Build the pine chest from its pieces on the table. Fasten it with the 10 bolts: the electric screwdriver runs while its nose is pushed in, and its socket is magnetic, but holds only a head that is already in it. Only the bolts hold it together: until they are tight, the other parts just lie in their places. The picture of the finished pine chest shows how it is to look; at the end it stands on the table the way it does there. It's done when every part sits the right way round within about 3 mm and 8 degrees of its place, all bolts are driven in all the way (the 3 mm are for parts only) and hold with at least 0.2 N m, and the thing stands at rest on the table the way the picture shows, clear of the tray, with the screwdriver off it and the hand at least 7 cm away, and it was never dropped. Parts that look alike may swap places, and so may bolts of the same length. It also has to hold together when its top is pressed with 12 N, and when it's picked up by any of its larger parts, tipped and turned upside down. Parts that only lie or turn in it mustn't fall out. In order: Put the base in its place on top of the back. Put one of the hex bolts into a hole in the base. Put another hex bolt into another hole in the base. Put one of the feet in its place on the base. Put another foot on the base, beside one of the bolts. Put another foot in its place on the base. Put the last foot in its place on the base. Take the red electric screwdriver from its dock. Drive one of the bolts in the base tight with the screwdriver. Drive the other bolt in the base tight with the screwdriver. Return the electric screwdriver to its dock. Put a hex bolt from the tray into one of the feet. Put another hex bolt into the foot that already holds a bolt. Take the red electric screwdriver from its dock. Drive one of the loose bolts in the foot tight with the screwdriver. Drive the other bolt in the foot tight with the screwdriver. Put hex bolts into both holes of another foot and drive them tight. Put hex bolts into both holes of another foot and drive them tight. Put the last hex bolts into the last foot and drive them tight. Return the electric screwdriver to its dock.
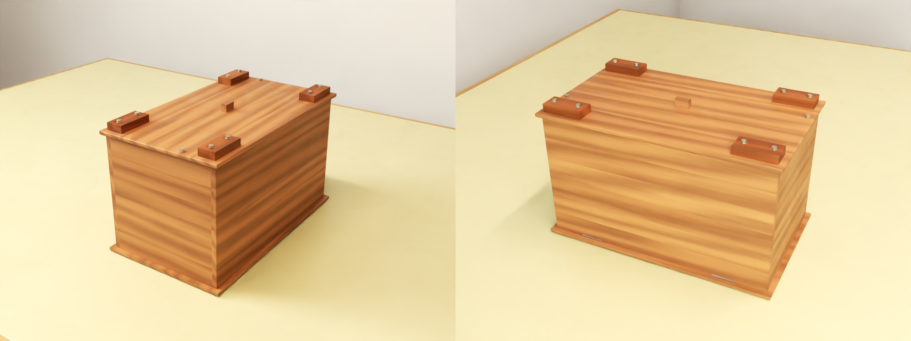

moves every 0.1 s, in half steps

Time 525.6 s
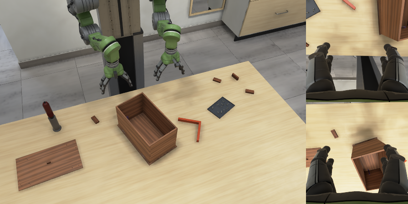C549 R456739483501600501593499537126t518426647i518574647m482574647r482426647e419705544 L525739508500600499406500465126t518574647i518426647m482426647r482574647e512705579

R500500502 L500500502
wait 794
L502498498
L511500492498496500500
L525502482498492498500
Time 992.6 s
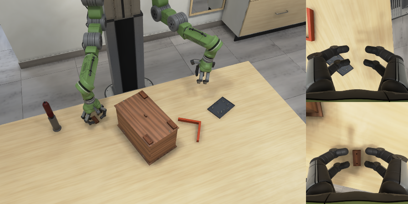C549 R423796470508599492424500435036t518474631i518526631m482526631r482474630e418721552 L572767527485599498497501600034t518525631i518475631m482476630r482524630e538714592

L587544553499472506500
L586544555499470506500
L584542556499466506500
L582540554499464506500
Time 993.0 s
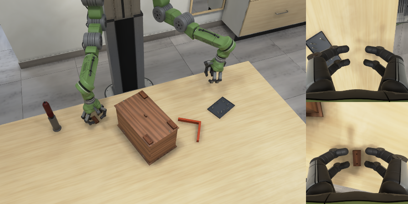C549 R423796470508599492424500435036t518474631i518526631m482526631r482474630e418721552 L592778539480598493473501596034t518525631i518475631m482476630r482524630e548716596

L573538548497464506500
L562532543497466506500
L544522529497474504500
L528512517498484502500
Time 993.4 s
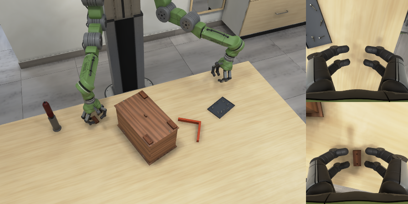C549 R423796470507599492424500435036t518474631i518526631m482526631r482474630e418721552 L606785547477596487452500587034t518525631i518475631m482476630r482524630e556717599

hold
hold
L498498502500500498500
L498498502
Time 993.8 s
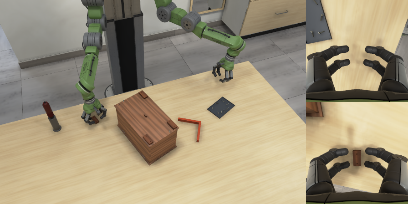C549 R423796470507599492424500435036t518474631i518526631m482526631r482474630e418721552 L607786548477596486449501586034t518525631i518475631m482476630r482524630e557717599

hold
hold
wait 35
R500502502
R500508502
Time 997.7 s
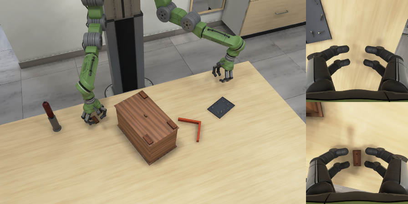C549 R423796470507599492424500435036t518474631i518526631m482526631r482474630e418721552 L607786548478596486449501586034t518525631i518475631m482476630r482524630e557717599

R500514502
R500522500
R500526502
R500524502
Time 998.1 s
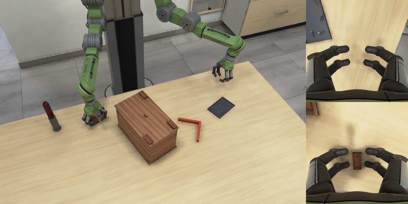C549 R423800470507599492424500435036t518474631i518526631m482526631r482474630e418723551 L607786548478596486449501586034t518525631i518475631m482476630r482524630e557717599

R498518502
R498512502
hold
hold
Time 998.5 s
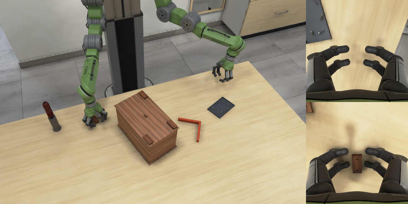C549 R423803470507599492424500435036t518474631i518526631m482525631r482474630e418724551 L607786548478596486449501586034t518525631i518475631m482476630r482524630e557717599

R500500502t500506500i500494500m500494500r500505500
Rt500511500i500489500m500489500r500511500
Rt500511500i500488500m500489500r500512500
Rt500498499i500498499m500498499r500501499
